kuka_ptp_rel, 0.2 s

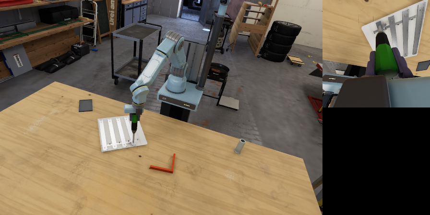R joints -1 42 -14 94 -1 53 -64, 608 -79 972, 0 0 -100, 51 -86 0, 33. Torso joints 575. Base. Camera 1406 257 1691, -79 -20 -58, -33 93 12

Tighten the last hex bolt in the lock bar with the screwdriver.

PTP_REL {A1 0.03, A2 0.26, A3 0.08, A4 0.06, A5 0.17, A6 -0.38, A7 0.10}
GRIP(0.4)
